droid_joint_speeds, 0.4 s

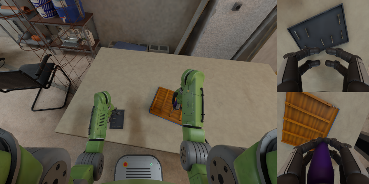R joints 7 -34 85 60 122 145 -64, 435 -241 938, -1 0 -100, -100 0 1, 0, tips 20 -7 144, 18 7 145, -18 12 145, -18 -18 146. L joints 0 -18 35 83 135 123 114, 424 203 789, 1 3 -100, -92 39 0, 11, tips 18 14 130, 18 -14 130, -18 -14 130, -18 14 130. Torso joints 746. Base. Head 0 56. Camera 104 0 1581, 56 0 -83, 0 -100 0

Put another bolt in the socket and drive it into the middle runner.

[0.01, 0.00, -0.02, 0.01, 0.01, -0.01, 0.01, 1.00, 0.000, 0.000, 0.000, 0.000, 0.000, 0.000, 0.000, 0.000, 0.000, 0.000, 0.000, 0.000, 0.00, 0.00, 0.00, 0.00, 0.00, 0.00, 0.00, 0.91, 0.000, 0.000, 0.000, 0.000, 0.000, 0.000, 0.000, 0.000, 0.000, 0.000, 0.000, 0.000, 0.000, 0.000, 0.000, 0.000, 0.00, 0.00]
